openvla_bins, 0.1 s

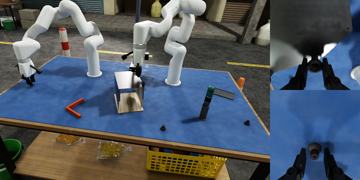R -768 -71 1312, -4 85 53, -16 52 -84, 36. L 23 -119 1110, -3 85 53, 15 -52 84, 29. Camera 705, 4 -85 -53

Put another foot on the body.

128 128 128 128 128 128 0 128 127 128 128 128 128 132
